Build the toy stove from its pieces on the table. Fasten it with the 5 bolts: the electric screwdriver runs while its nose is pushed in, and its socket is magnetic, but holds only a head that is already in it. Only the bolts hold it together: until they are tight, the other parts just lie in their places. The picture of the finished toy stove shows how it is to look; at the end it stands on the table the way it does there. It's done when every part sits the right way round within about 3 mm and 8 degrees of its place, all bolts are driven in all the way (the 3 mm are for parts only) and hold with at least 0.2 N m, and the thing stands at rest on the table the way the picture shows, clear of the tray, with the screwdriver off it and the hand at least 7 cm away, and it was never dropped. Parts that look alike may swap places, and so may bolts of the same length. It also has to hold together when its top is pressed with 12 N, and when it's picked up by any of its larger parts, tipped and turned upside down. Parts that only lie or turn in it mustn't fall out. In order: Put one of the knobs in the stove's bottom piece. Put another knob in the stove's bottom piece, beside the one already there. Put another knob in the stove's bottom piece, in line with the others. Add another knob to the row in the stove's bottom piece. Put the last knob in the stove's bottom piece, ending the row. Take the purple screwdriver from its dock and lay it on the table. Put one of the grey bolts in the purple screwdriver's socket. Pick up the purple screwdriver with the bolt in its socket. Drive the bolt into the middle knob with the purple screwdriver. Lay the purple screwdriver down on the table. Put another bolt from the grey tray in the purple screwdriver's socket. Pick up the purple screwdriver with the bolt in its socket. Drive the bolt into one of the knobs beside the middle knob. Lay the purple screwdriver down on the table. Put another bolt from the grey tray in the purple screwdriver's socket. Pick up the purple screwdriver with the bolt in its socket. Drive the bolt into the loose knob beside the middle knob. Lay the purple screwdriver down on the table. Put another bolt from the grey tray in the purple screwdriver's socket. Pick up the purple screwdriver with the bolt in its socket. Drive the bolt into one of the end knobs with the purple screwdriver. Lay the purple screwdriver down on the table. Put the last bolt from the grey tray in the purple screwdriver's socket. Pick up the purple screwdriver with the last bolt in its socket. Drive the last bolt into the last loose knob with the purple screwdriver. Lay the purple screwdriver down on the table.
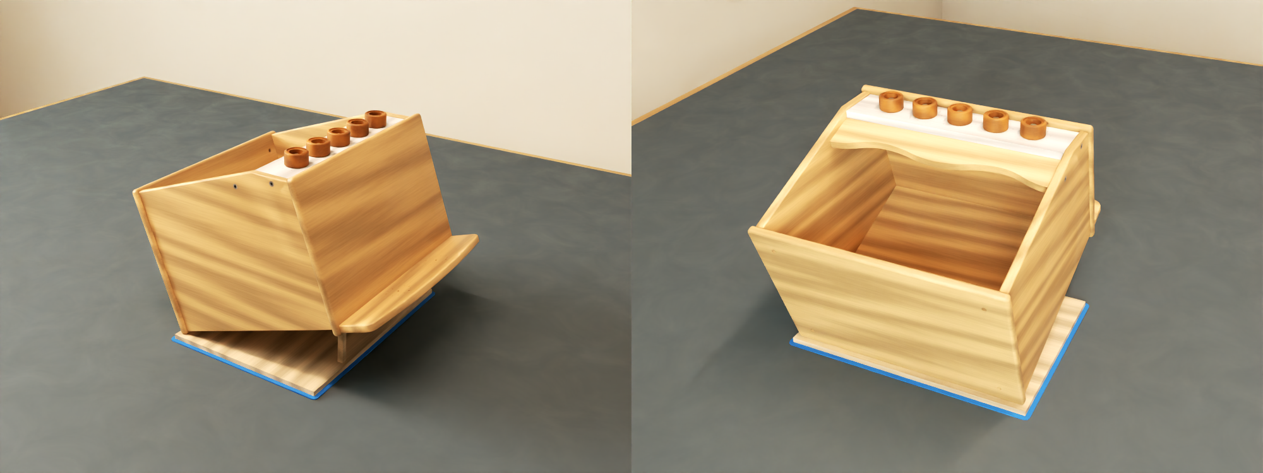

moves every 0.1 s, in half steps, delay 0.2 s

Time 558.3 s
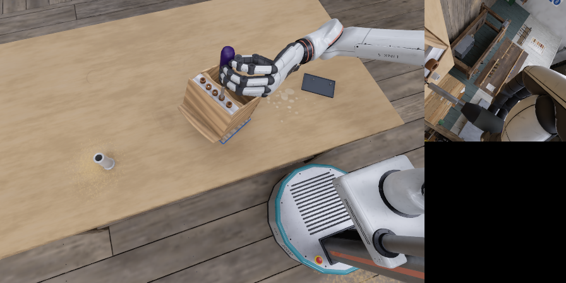C569 R512620348403507523478505403029t521538676i530589678m506589678r482588672l461587655e644567301

R502494508
R498496503
R496496495
R498498492
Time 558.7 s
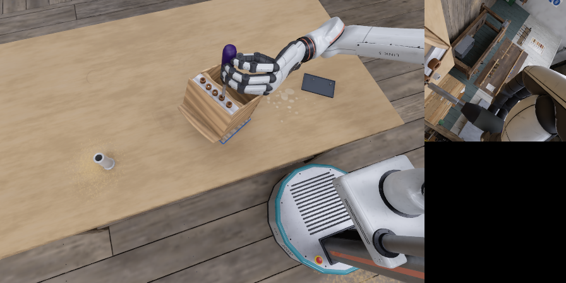C569 R513620349403507523478505403029t521538676i530589678m506589678r482588672l461587655e644568302

hold
R504498498
R503500499
hold
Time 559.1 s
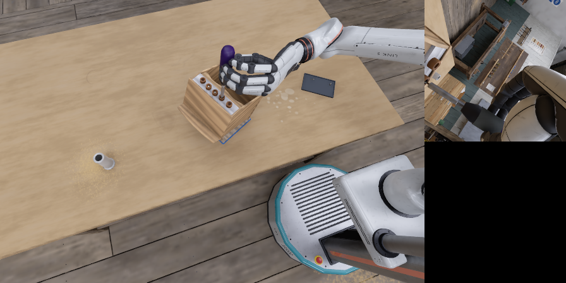C569 R512620349403507523478505403029t521538676i530589678m506589678r482588672l461587655e643568302

R503500499
hold
R504500498
hold
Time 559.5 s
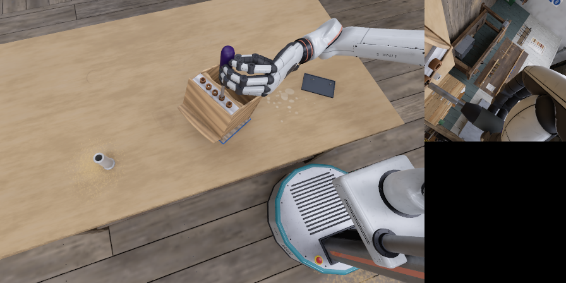C569 R512621349403507523478505403029t521538676i530589678m506589678r482588672l461587655e643568302

R501500498
hold
R503500499
hold
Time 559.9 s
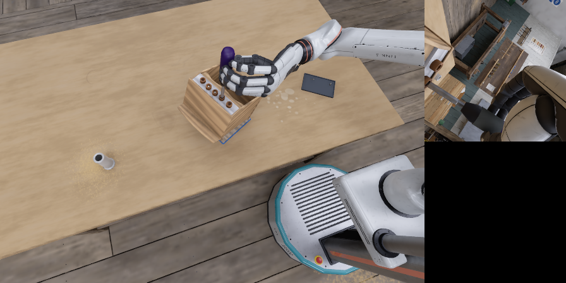C569 R512621349403507523478505403029t521538676i530589678m506589678r482588672l461587655e643568302

R504500498
hold
R503496499
Rt500527492
hold
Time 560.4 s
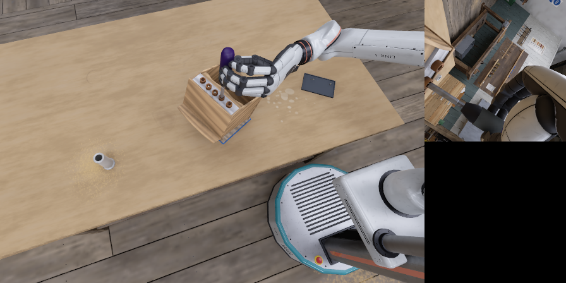C569 R512622349403507523478505403029t521538676i530589678m506589678r482589672l461587655e643568302

hold
hold
hold
hold
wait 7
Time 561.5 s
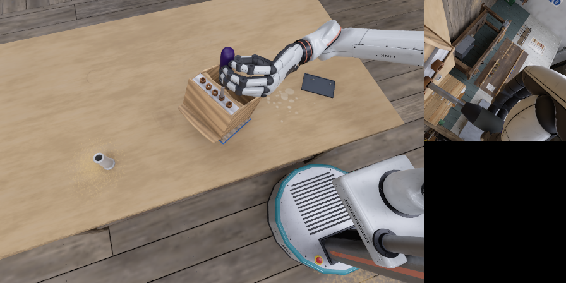C569 R512622349403507523478505403029t521538676i530589678m506589678r482588672l461587655e643568302

R504494498
R502494497
R502494494
R503494492
R503496492
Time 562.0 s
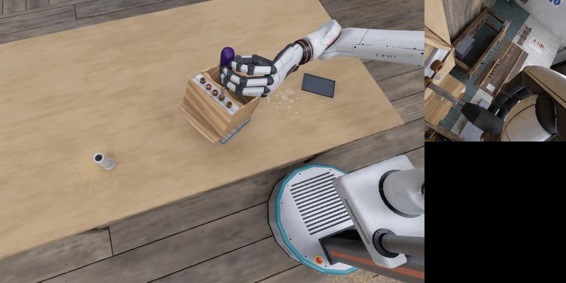C569 R512622349403507523478505403029t521538676i530589678m506589678r482588672l461587655e643568302

R503498495
hold
R503500499
R503500499
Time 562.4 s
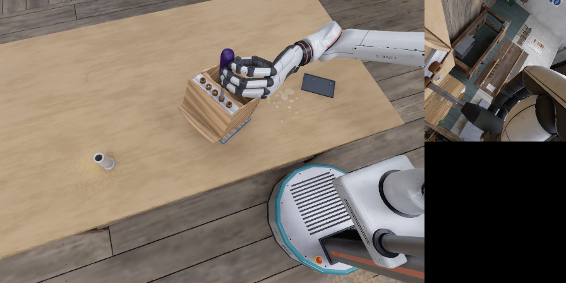C569 R512622348403507523478505403029t521538676i530589678m506589678r482588672l461587655e643568302

R504500498
R504500498
hold
R503496499
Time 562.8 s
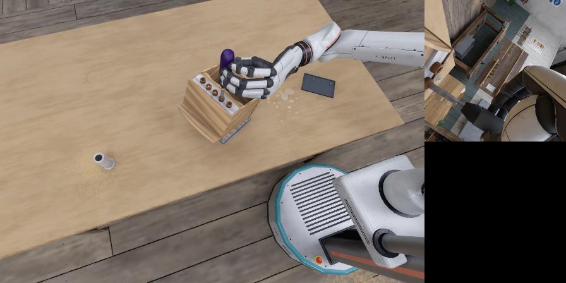C569 R512622348403507523478505403029t521538676i530589678m506589678r482589672l461587655e643568302

hold
hold
hold
Rt500527492
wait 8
Rt501527492
R504496500
R503496502
R500496500
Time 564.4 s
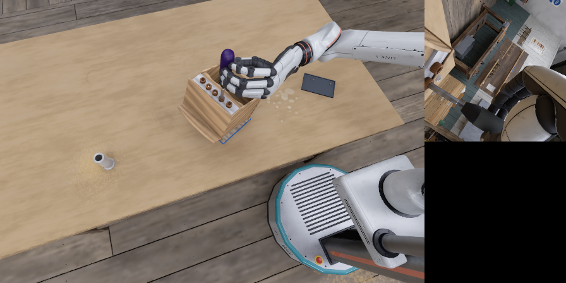C569 R512622348403507523478505403029t521538676i530589678m506589678r482588672l461587655e643568302

R498498496
R499496494
R504496493
R507496493r500497499
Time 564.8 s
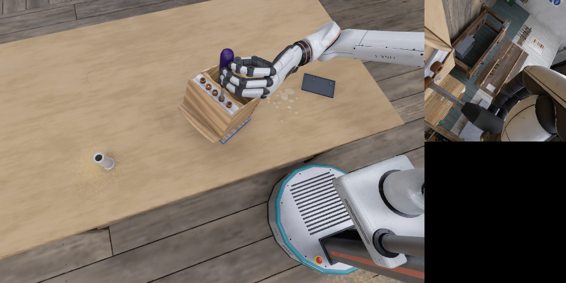C569 R511622348403507523478505403029t521538676i530589678m506589678r482588672l461587655e643568302

R509496496
R509496501
R507496504
R502496504
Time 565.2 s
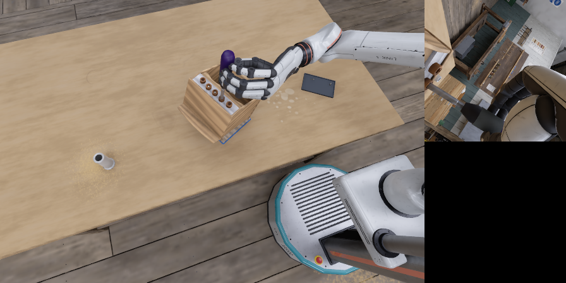C569 R512622347403507523478506403029t521538676i530589678m506589678r482589672l461587655e643568301

R498496503
R496498502
R497498498
R500498493
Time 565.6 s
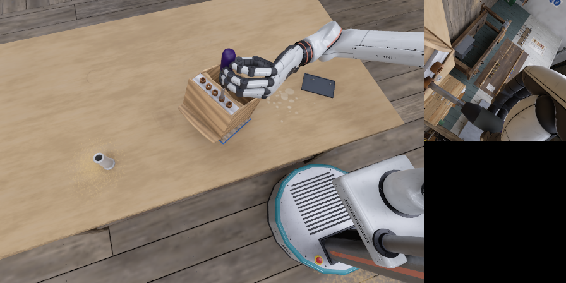C569 R512622348403507523478505403029t522538676i530589678m506589678r482588672l461587655e643568302

R503498492
R506496494
R507496497
R507496500
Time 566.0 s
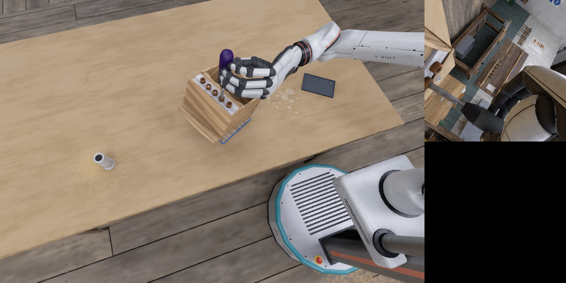C569 R511622348403507523478505403029t521538676i530589678m506589678r482588672l461587655e643568302

R504496500
hold
R501496498
hold
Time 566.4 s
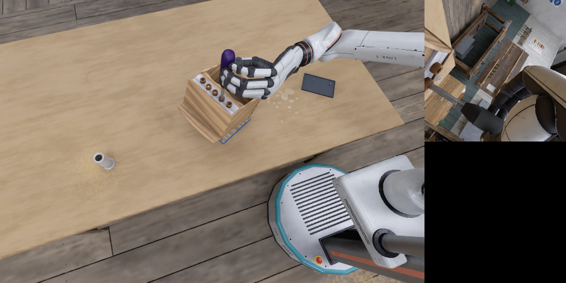C569 R512622348403507523478506403029t521538676i530589678m506589678r482588672l461587655e643568302

R503496499
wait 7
R503498499
R504502498
R504506498
R501508498
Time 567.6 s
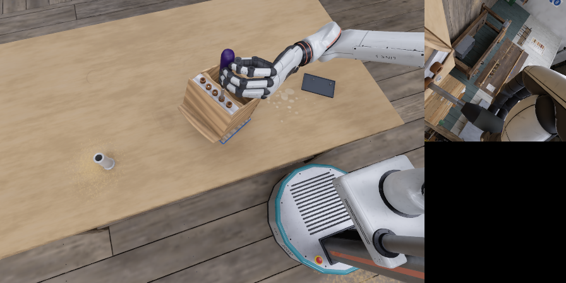C569 R512622348403507523478505403029t521538676i530589678m506589678r482588672l461587655e643568302

R501506498
hold
Rt501526493
R503504499
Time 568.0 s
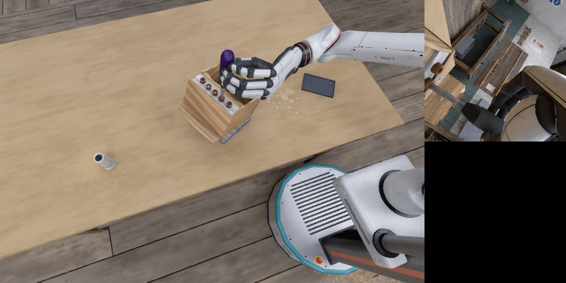C569 R512623348403507523478505403029t521538676i530589678m506589678r482588672l461587655e643568302

hold
R503506499
hold
R503504499
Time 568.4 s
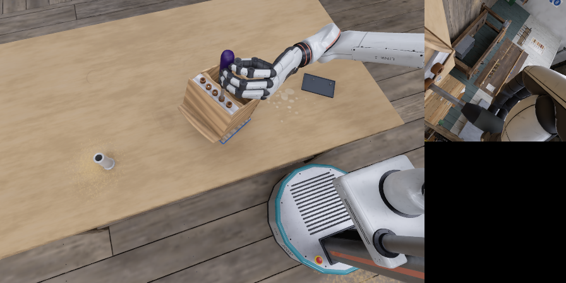C569 R512623348403507523478505403030t521538677i530589678m506589678r482588672l461587655e643568302

hold
hold
hold
R503506499
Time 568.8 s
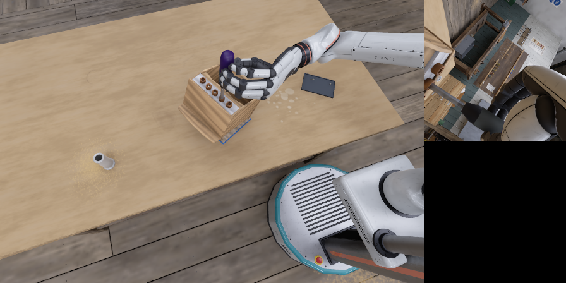C569 R512623348403507523478505403030t521538677i530589678m506589678r482588672l461587655e643568302

hold
R503504499
hold
R504504500
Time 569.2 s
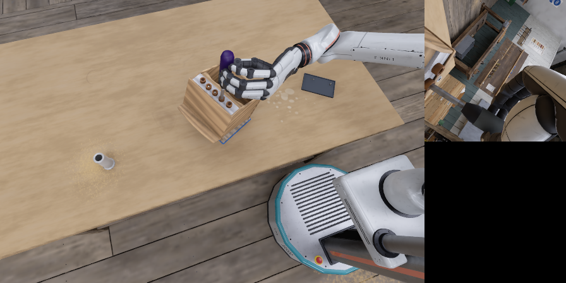C569 R512623348403507523478505403030t521538677i530589678m506589678r482588672l461587655e642568302

hold
hold
R503506499
hold
